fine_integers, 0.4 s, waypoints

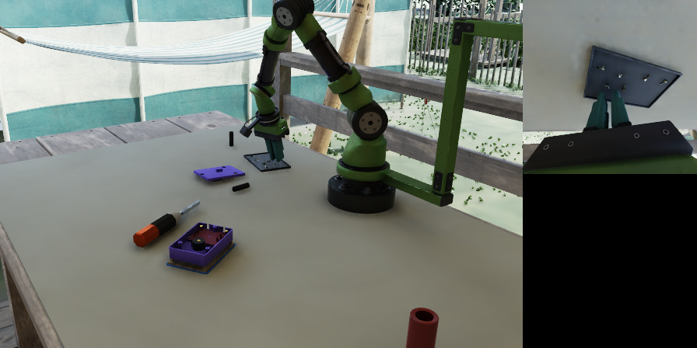R 24 -336 30, -30 -8 -95, 27 -96 0, 12. Camera 923 906 548, -53 -77 -35, -83 56 1
2408,-33590,2962,30355,4207,-4846,1169

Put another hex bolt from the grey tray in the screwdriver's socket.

2567,-33554,1799,30259,4598,-4831,1169
